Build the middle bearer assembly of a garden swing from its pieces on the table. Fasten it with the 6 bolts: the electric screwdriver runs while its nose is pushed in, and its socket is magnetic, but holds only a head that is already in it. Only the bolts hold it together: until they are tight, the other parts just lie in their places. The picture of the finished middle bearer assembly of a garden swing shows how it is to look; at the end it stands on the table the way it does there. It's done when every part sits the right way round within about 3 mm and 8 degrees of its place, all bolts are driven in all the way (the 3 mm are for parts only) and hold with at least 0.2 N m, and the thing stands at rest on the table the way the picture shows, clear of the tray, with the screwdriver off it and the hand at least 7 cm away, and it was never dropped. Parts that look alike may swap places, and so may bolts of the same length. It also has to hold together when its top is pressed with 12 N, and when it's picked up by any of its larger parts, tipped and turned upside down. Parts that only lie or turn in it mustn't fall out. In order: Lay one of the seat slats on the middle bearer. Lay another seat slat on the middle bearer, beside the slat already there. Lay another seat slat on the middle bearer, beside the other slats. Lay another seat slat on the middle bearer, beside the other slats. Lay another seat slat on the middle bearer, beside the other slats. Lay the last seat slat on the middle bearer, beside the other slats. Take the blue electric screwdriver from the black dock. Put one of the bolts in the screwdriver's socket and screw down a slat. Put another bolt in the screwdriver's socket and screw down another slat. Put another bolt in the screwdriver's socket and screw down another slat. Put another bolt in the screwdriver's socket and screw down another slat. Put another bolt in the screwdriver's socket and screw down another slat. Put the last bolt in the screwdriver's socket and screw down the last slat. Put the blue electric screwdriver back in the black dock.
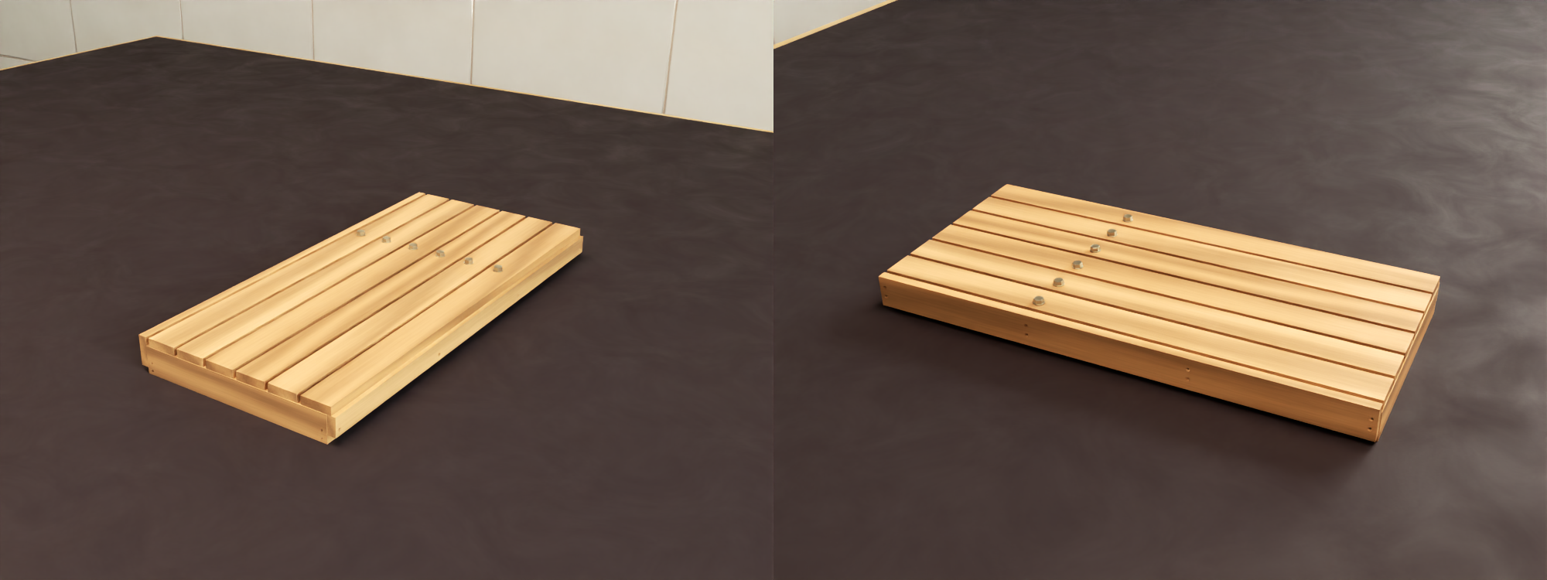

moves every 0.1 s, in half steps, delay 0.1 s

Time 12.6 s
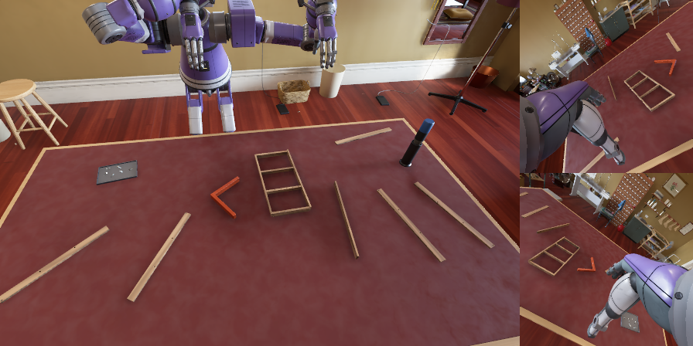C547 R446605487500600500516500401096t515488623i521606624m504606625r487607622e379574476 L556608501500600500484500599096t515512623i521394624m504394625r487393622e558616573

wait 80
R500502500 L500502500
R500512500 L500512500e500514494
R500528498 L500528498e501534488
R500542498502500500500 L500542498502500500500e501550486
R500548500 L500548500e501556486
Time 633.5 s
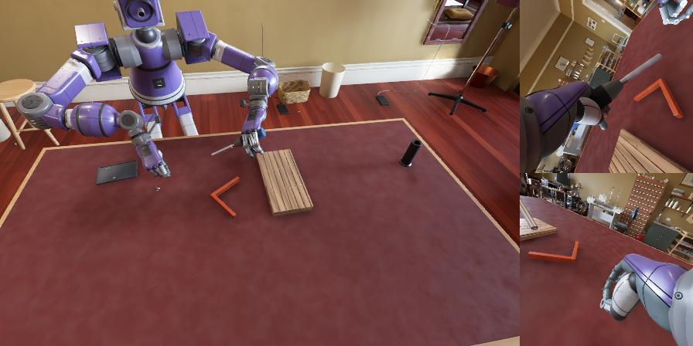C547 R417682417534594502532490406000t518542606i520554607m507545563r490543556e318630439 L498656422528585456545529585000t519433614i522426625m505458621r487439621e503637535

R497494482510518469500
R497494482512518469500e477514514
R497494480512518469500
R499494482512518469500
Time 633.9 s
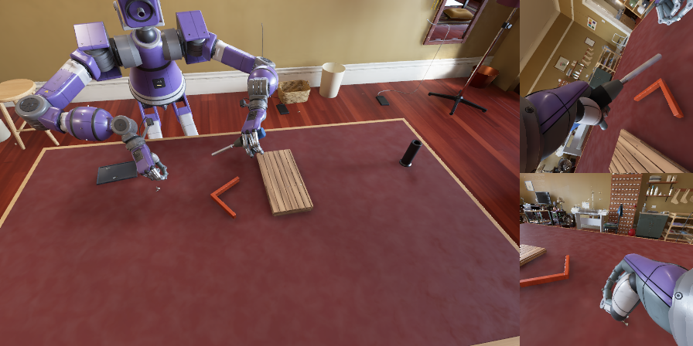C547 R417680413555584502516492402000t518542606i519554607m507545563r490543556e312634442 L498656422528585456545529585000t519433614i522426625m505458621r487439621e503637535

R503492488510514475500
R512490493507508485500
R514492497503504492500
Rt500504499
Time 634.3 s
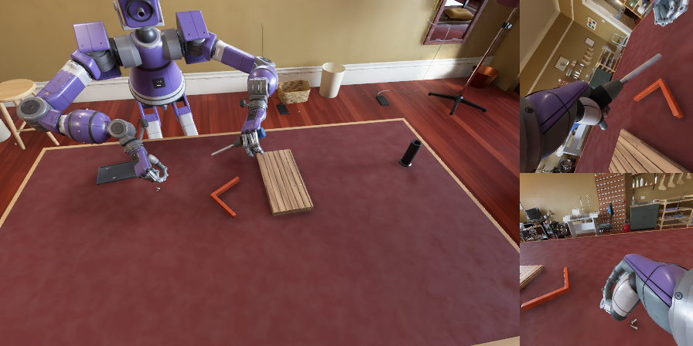C547 R419678410567574502506497400000t518542606i519554607m507545563r490543556e310637444 L498656422528585456545529585000t519433614i522426625m505458621r487439621e503637535

hold
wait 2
L498498500
L490500497
L479502490
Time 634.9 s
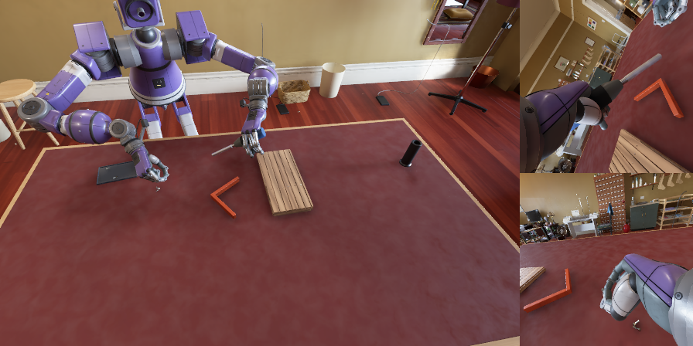C547 R419678410568573502506497400000t518542606i519554607m507545563r490543556e310637444 L498656422528585456545529585000t519433614i522426625m505458621r487439621e503637535

L463504483
L448506478
L434510471500498500500
L421514466
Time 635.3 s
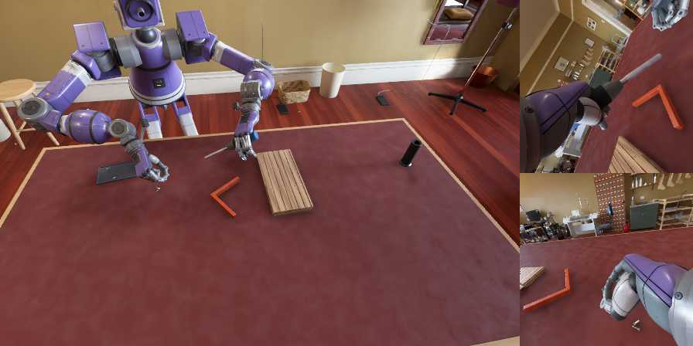C547 R419678410568573502506497400000t518542606i519554607m507545563r490543556e310637444 L490657419528585456545529585000t519433614i522426625m505458621r487439621e501639531

Rt501503499 L417512462498500498500
L421512462498500498500
L432512469
L446510476
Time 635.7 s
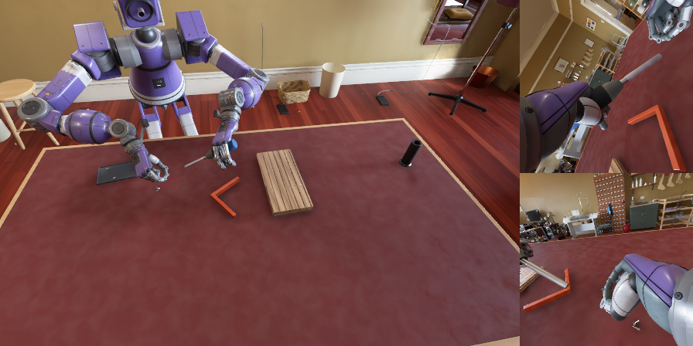C547 R419678410568573502506497400000t518542606i519554607m507545563r490543556e310637444 L473661410530585456544529585000t519433614i522426625m505458621r487439621e495645519

L459508485
L471508494
L486506501
hold
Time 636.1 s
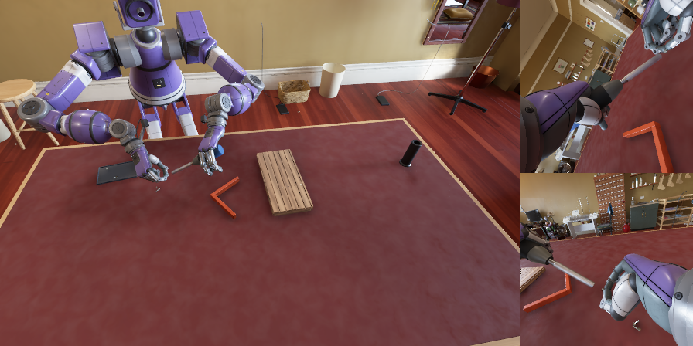C547 R419678410568573502506497400000t518542606i519554607m507545563r490543556e310637444 L464663407530585456544529585000t519433614i522426625m505458621r487439621e490648514

L500498500
hold
hold
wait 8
R504498502
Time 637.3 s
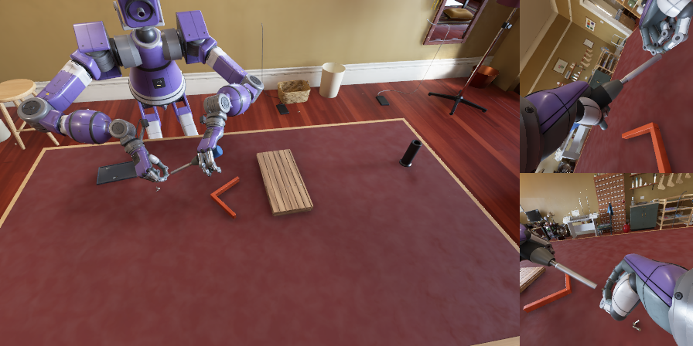C547 R419678410568573502506497400000t518542606i519554607m507545563r490543556e310637444 L463663407530585456544529585000t519433614i522426625m505458621r487439621e490648514

R510496501
R512494501
R510494501
R508494501
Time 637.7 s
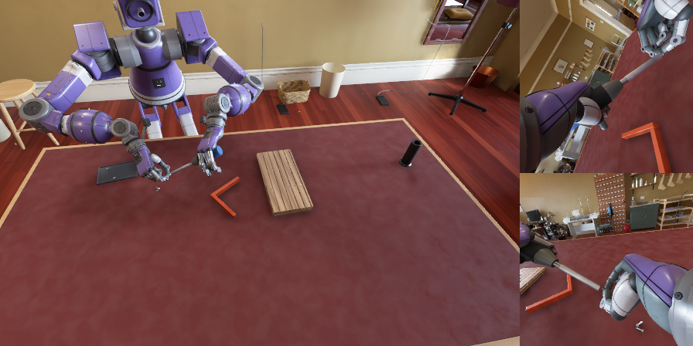C547 R421677410568573502506497400000t518542606i519554607m507545563r490543556e312638443 L463663407530585456544529585000t519433614i522426625m505458621r487439621e490648514

R506496500
R504498500
hold
R502498502
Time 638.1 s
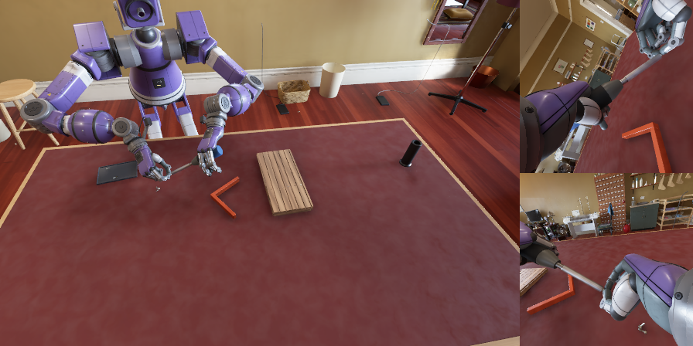C547 R422676410568573502506497400000t518541606i519553607m507545563r490543556e313638443 L463663407530585456544529585000t519433614i522426625m505458621r487439621e490648514

Rt500506497i500497499
hold
hold
Rt501505497i501496498
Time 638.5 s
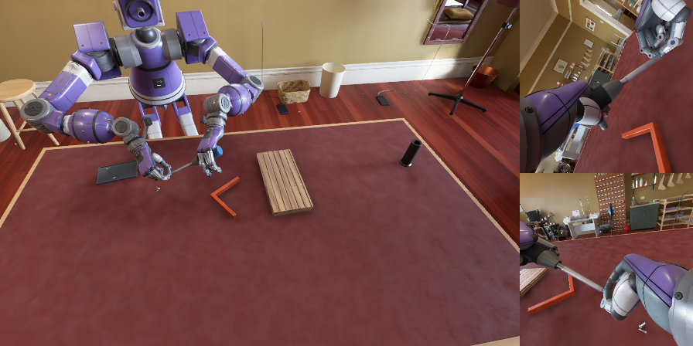C547 R422676410568573502506497400000t517542606i519553607m507545563r490543556e313638443 L463663407530585456544529585000t519433614i522426625m505458621r487439621e490648514

R500502500t501504498i501497499m500500501r500500501
Rt501499499i500501500m500498504r500498505
Rt500494500i499505501m499498510r500497507
Rt500493501i499506501r500499505
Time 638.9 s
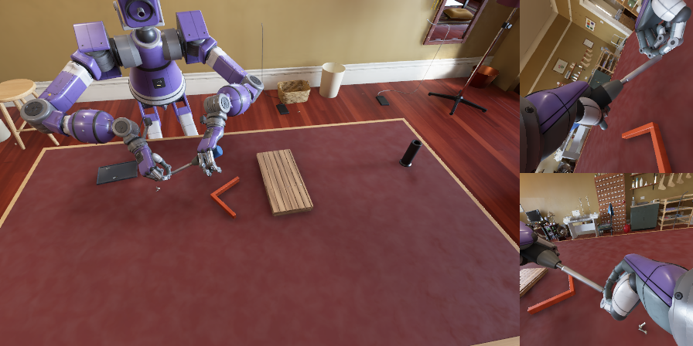C547 R422676410568573502506497400000t518542606i519553607m507544566r490541559e313638443 L463663407530585456544529585000t519433614i522426625m505458621r487439621e490648514

Rt500494501i499505501m500499504r500499506 Lt502474479
Rm500500502r500500504
R496502500t500499500m500501502
R490506499m500501502
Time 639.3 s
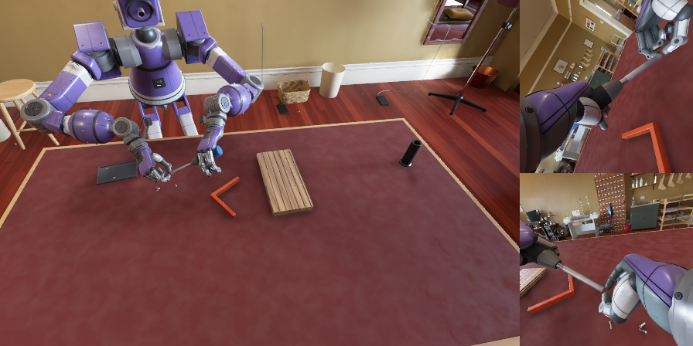C547 R422676410568573502506497400001t518535606i518559608m506543573r490540566e313638443 L463663407530585456544529585000t519433614i522426625m505458621r487439621e490648514

R486510499e490494503
R486508499
R490504499
hold
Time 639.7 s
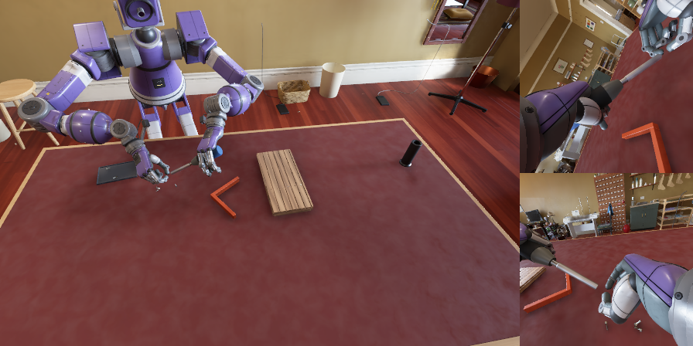C547 R420678410568573502506497400001t518535606i518559608m506543574r490540566e311637444 L463663407530585456544529585000t519433614i522426625m505458621r487439621e490648514

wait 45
Li499510500
hold
Li499510499
Li500511498
hold
Li500509499
hold
hold
hold
hold
hold
hold
hold
hold
hold
hold
hold
hold
Lm500505497
hold
hold
hold
Lm500505498
hold
hold
Lm500506497
hold
hold
hold
hold
hold
hold
hold
hold
hold
hold
hold
hold
hold
hold
hold
hold
hold
hold
hold
hold
L506496504
L519492509502506502500
L535486513502514502500
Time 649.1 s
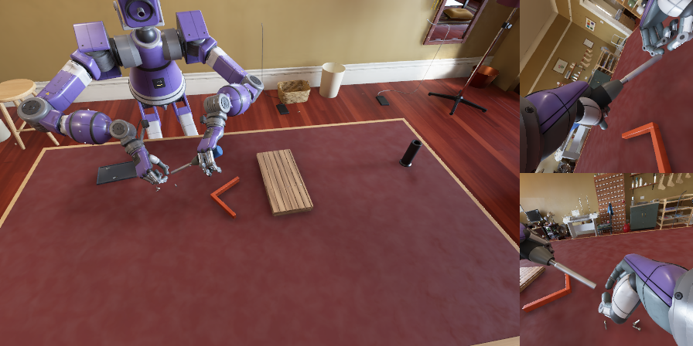C547 R419678410568573502506497400001t518535606i518559608m506543574r490540566e311637444 L464663407530585456544529585000t519433614i521426625m505457621r487439621e490648514

L554478522502522502500
L566474527504526502500
L572474525504526502500
L562478519502522502500
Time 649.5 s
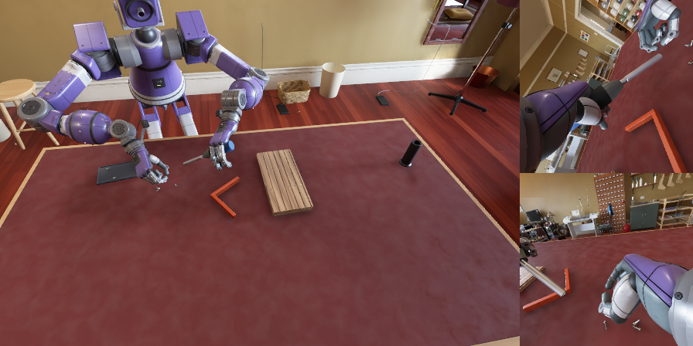C547 R419678410568573502506497400001t518535606i518559608m506543574r490540566e311637444 L474660411523586454556527578000t519433614i521426625m505457621r487439621e497642521

L543482515500516502500e513480515
L527486508500510500500
L510494503
hold
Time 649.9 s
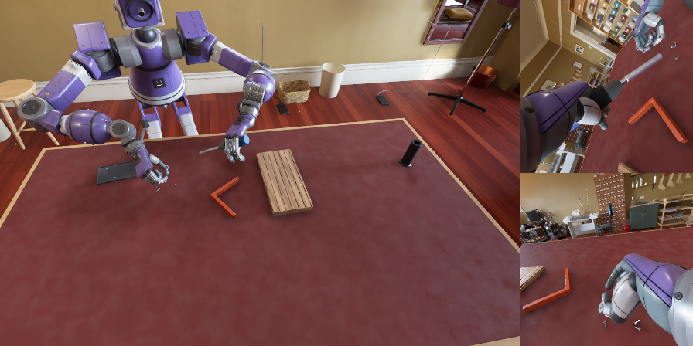C547 R419678410568573502506497400001t518535606i518559608m506543574r490540566e311637444 L484656414517586451566527570000t519433614i521426625m505457621r487439621e500637524

hold
R498498502502504504500t500499500
R493494509507510510500
R487490513511514517500
